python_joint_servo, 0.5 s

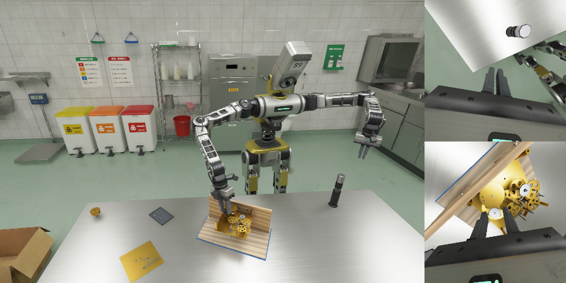R joints 65 74 -86 81 93 -54 -115, 466 -459 898, 26 13 -96, 83 48 29, 33. L joints 110 61 -111 105 99 -85 -9, 431 298 1055, 0 -1 -100, -77 -64 1, 7. Torso joints 487. Base. Camera 1222 -718 1650, -87 22 -44, 25 97 0
right.servo_j([1.134, 1.293, -1.493, 1.421, 1.620, -0.938, -2.013])
right.gripper.move(0.033)
left.servo_j([1.915, 1.069, -1.930, 1.825, 1.723, -1.477, -0.155])
left.gripper.move(0.007)
torso.move(0.487)
base.move(0.000, 0.000, 0.000)

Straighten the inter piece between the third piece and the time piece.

right.servo_j([1.132, 1.293, -1.493, 1.423, 1.614, -0.934, -1.999])
right.gripper.move(0.026)
left.gripper.move(0.008)
